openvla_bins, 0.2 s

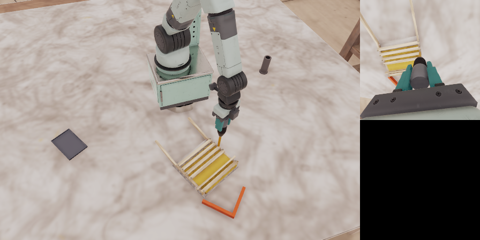R 166 16 1029, 0 61 79, 74 -53 41, 36. Camera 1010, 0 -62 -78

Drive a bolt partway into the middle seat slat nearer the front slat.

128 126 126 128 128 128 1
